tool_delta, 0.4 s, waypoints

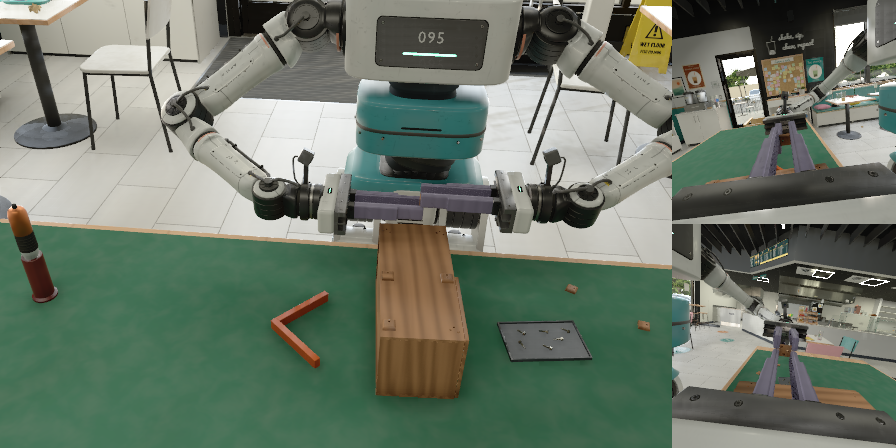R 147 576 880, 100 0 -10, -10 1 -100, 20. L 164 549 878, -99 0 10, 10 0 99, 20. Base. Camera 813, 1 57 82, 100 -1 0

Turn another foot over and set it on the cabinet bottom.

R500500500499499500514 L500500500499500501495 B500500500
